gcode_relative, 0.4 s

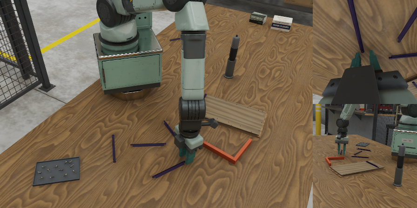R 465 117 23, 0 0 -100, -96 -29 0, 28. Camera 1068 -148 809, -74 19 -65, 24 97 1

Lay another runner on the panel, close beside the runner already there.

G91 G1 X-0.4 Y0.2 Z-7.1 A0.0 B0.1 C-0.6 S0.1
